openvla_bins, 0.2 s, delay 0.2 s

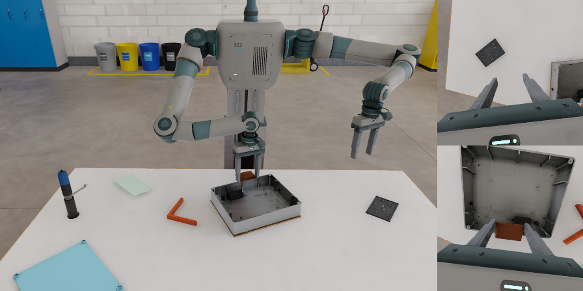R 126 135 1424, 0 89 46, -93 16 -32, 80. L 578 32 1322, 1 89 46, -91 20 -37, 72. Base. Camera 896, -1 -89 -46

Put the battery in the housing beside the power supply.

132 131 131 128 128 128 149 128 128 128 128 128 128 143 128 128 128
